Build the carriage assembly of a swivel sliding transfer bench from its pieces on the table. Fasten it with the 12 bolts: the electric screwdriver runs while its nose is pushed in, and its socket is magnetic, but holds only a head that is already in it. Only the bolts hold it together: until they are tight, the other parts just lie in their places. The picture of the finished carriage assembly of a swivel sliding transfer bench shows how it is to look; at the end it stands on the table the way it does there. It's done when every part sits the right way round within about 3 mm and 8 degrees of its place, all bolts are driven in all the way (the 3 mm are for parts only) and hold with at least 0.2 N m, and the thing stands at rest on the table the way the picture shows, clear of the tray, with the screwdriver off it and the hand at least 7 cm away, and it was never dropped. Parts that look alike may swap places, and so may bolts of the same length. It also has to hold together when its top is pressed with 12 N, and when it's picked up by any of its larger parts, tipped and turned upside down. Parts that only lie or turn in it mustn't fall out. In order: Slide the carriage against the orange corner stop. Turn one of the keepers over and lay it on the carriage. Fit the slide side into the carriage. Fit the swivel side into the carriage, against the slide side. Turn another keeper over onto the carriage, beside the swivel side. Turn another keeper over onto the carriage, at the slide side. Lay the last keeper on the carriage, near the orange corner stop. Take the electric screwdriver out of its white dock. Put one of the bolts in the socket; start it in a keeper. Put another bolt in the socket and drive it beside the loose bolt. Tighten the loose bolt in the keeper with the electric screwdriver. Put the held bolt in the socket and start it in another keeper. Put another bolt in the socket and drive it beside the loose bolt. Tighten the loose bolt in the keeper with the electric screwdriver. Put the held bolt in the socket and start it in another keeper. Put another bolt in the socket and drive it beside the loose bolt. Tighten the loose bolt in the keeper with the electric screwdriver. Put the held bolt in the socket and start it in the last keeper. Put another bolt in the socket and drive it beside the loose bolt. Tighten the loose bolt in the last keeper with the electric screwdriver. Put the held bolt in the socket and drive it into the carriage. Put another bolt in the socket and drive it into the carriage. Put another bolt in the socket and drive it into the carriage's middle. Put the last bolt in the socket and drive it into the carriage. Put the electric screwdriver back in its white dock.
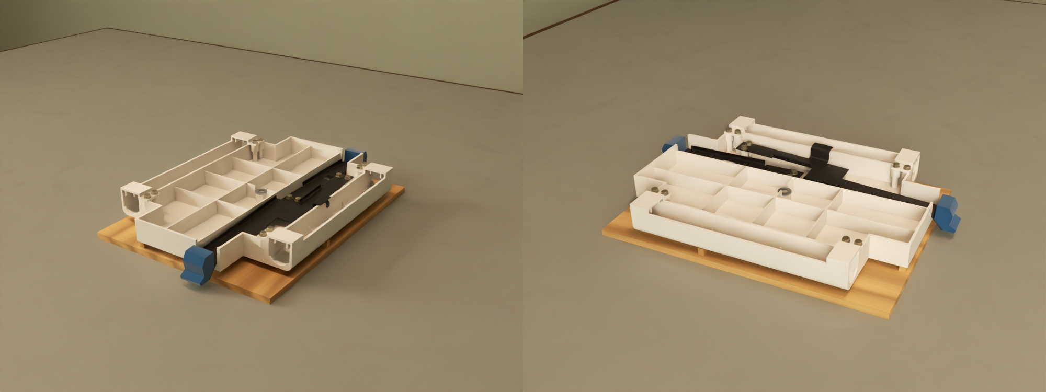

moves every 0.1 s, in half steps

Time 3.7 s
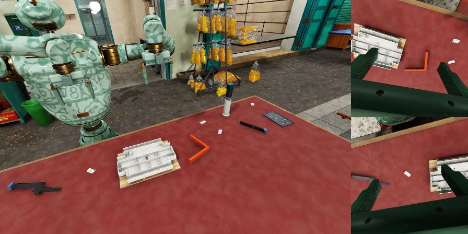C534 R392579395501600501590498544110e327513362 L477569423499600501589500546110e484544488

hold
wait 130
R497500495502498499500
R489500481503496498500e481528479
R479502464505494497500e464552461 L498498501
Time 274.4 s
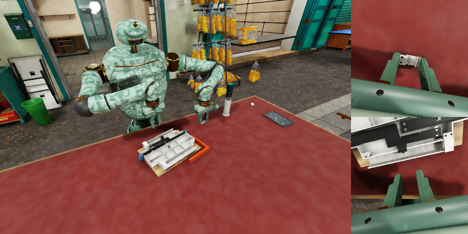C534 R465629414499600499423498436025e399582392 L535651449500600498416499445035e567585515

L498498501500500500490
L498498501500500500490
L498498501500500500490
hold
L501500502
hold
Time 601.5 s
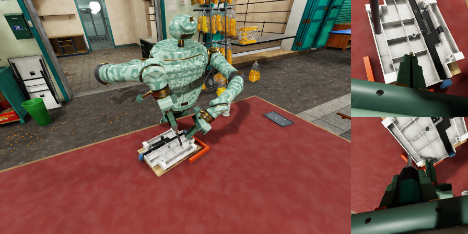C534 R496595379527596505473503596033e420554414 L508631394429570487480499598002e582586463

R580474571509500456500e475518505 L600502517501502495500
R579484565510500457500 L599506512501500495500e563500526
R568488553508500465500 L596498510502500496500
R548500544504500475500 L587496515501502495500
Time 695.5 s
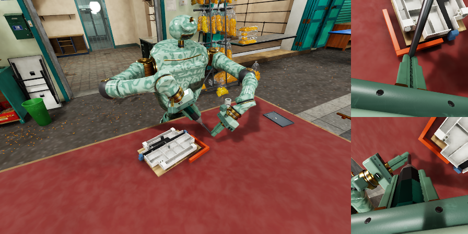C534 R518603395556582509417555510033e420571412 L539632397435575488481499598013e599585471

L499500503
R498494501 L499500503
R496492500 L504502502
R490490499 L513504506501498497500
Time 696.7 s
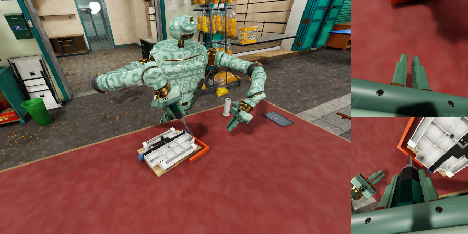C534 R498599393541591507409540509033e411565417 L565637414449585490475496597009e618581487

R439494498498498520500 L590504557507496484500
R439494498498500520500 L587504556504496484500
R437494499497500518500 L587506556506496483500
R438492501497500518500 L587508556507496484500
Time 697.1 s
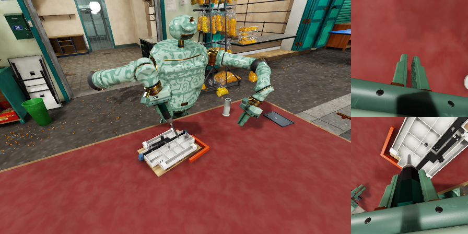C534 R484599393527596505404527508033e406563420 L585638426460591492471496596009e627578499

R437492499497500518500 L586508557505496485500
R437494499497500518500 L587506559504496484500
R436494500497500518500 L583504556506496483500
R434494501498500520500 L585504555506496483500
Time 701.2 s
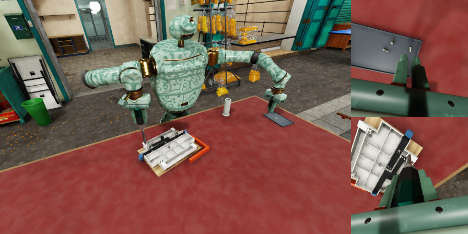C534 R455605392499600500400499508033e395564428 L645643464499600499459500591009e636574535

hold
hold
hold
hold
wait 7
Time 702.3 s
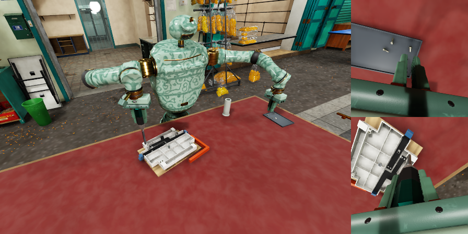C534 R455605392499600500400499508033e395564428 L645643464499600499459500591009e636574535

hold
hold
hold
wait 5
L501500502
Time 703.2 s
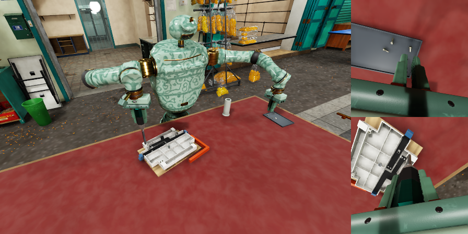C534 R455605392499600500400499508033e395564428 L645643464499600499459500591009e636574535

R500498500 L501508502e501496497
R500500500 L500518500
R500502500 L500524500
R500504500 L498526501500502500500
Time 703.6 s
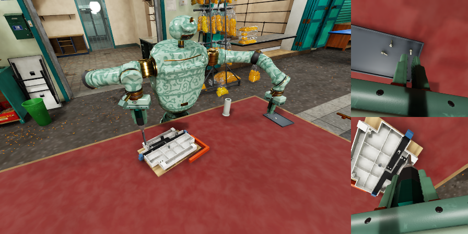C534 R455606391499600500400499508033e396564428 L645647464498600499459500591009e636574534

R498504501 L500522500
L500514500
R500500500 L500508500
L500506500
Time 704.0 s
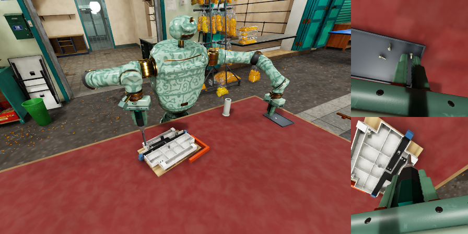C534 R455607391499600500400499508033e395565428 L645650464498600500460500592009e636576533

hold
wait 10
R499498503 L498500501
R499500503 L498502501
R498502501
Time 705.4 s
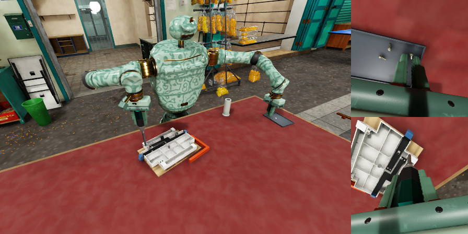C534 R455607391499600500400499508033e395565428 L645651464499600499460500592009e636576533

Re498494501 L498504501
R499500503
L498504501500500500503
R497500502 L498504501500500500503
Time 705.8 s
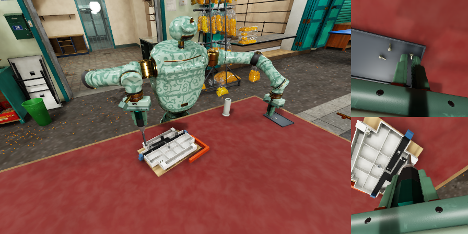C534 R454608391499600500400499508033e395564428 L645651464499600499460500591012e636576533

R497500499 L498504501500500500491
R498500497
L501504502
R502502499
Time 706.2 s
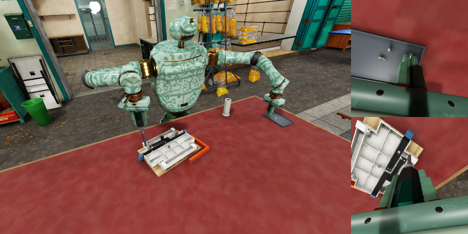C534 R454607391500600501400500508033e395564428 L645650464499600499460500592002e636576533

R503500501
R501500502
R502500503
R500500504
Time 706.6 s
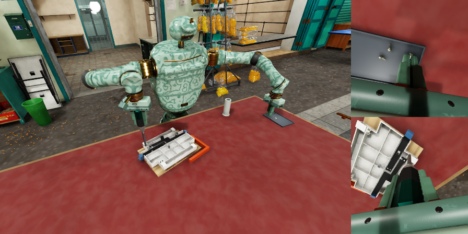C534 R455608391499600500400499508033e395564428 L645650464499600499460500592002e636576533

hold
hold
R498500501
R497500499
R499500498
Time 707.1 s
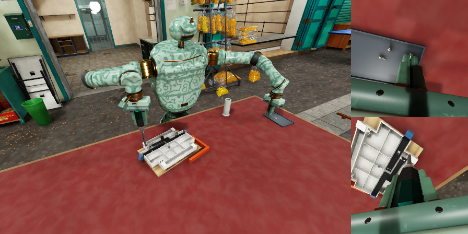C534 R454608391499600500400499508033e395565428 L645650464499600499460500592002e636576533

hold
hold
hold
hold
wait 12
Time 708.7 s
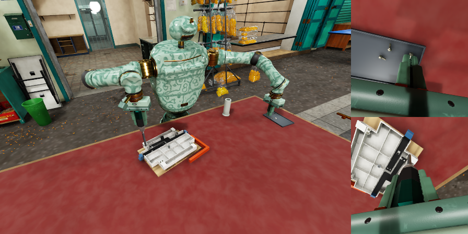C534 R454608391499600500400499508033e395564428 L645650464499600499460500591002e636576533

hold
hold
R498502501
R498506501 L501502502
R498508501 L500496500
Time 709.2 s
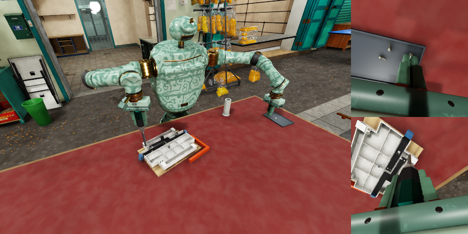C534 R454608391500600500400500508033e395565428 L645650464499600499460500591002e636576533

R498508501 L499482498500500500500
L494466494499500503500
R498506501 L479462487499500505500e499482494
L457468477501502509500
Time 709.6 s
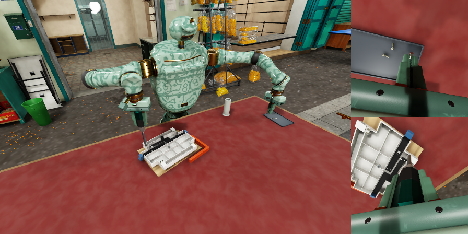C534 R454608391499600500400499508033e395564428 L643645462497600499459500591002e636574533

L433478467498504513500
R499508498 L414488459497504518500
L405490455496504521500
L405492455496504521500
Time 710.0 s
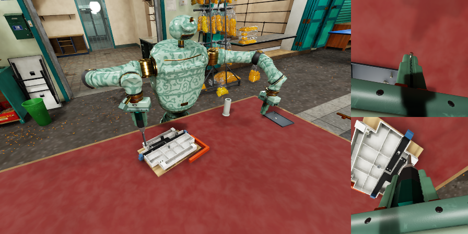C534 R454608391499600500400499508033e395564428 L628642455487599497462497593002e636574526

R498506501 L403492456495504519500
L402492457495504519500
R497508499 L402492457496502521500
L404492458495502519500
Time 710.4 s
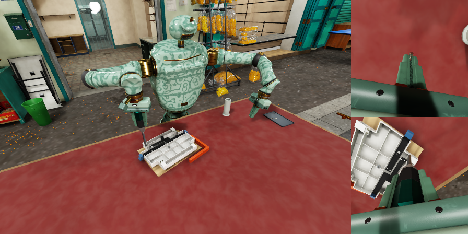C534 R454609391499600500400499508033e395564428 L604640444470595495466495594002e634575517

L408490456495504519500
R498506501 L407486454495504519500e484502452
L405484455493504520500
L406484457493504520500
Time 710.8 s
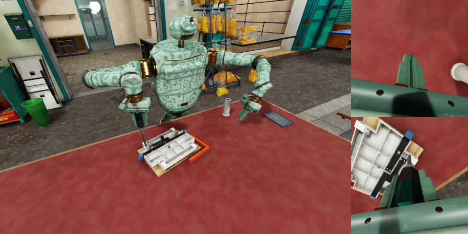C534 R454609391499600500400499508033e395564428 L583637434457590492469494595002e630576506

L404486458495502519500
L406488457495502519500
L407488454493504520500
R498508501 L409490453493502520500
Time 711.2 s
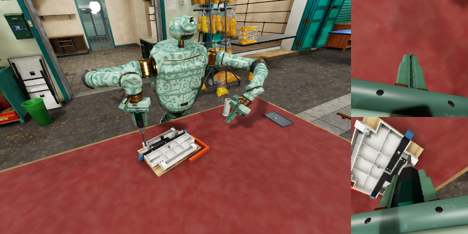C534 R454609391499600500400499508033e395564428 L562634425443582490473493596002e624580494

L409490453493502520500
R500508500 L413488453492502518500
L413488453492502518500
R498506501 L409488451493502520500
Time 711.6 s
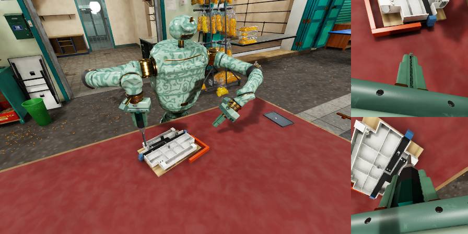C534 R455609391499600500400499508033e395564428 L544632416433574488476493597002e614585483

L409488453492502518500
L408488456492500518500
L407486454492500518500
L407488454492502518500
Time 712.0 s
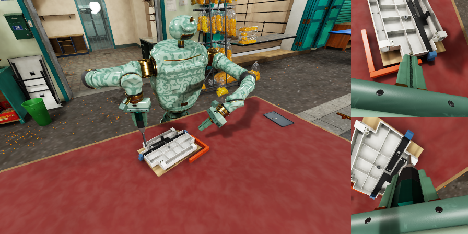C534 R454609391499600500400499508033e395565428 L521629404422561487479495598002e601591473

L405488455492502518500
L410496460492500518500
L428512467494498513500
L449532476495498507500
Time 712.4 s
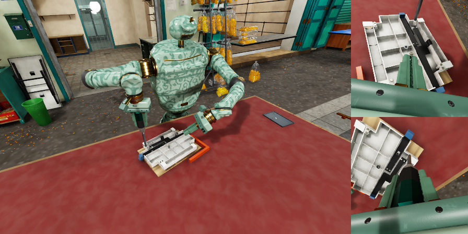C534 R454609391499600500400499507033e395565428 L502628396415550485481496598002e584596467

L466548485
L478554490498500501500
L485546495
L492536498
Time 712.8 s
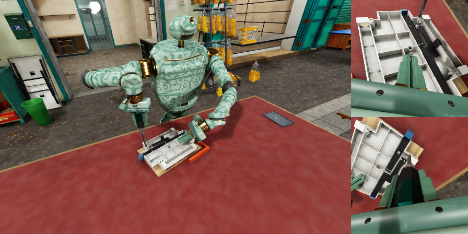C534 R454609391499600500400499508033e395565428 L496639393414548485481497598002e575602466

L497526499
L500516500
L500512500
L500514500
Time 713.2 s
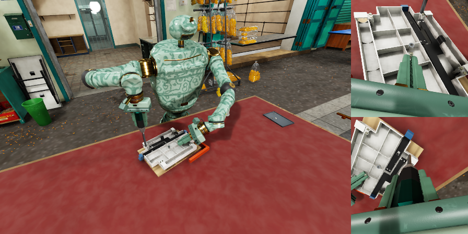C534 R454609391499600500400499508033e395564428 L496641393413548484481498598002e573604466

hold
hold
hold
hold
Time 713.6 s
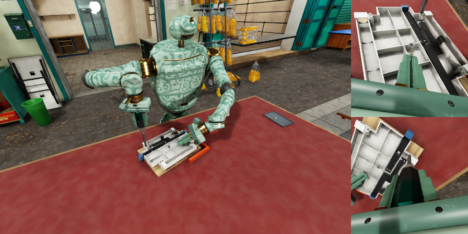C534 R454609391499600500400499508033e395565428 L496642393413547484481497598002e573604467

hold
hold
R499504498
R497500499
